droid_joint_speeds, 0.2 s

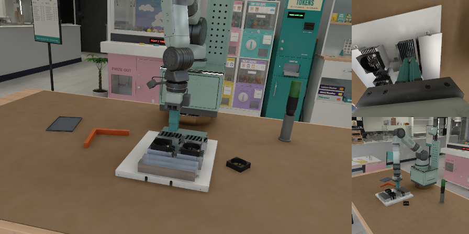R joints 9 43 15 131 -57 12 -32, 347 -7 87, 0 0 -100, -100 1 0, 6. Camera 1210 152 428, -93 -17 -33, -20 98 7

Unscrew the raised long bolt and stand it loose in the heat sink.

[-0.07, 0.03, -0.08, 0.00, -0.04, -0.07, 0.05, 1.00]
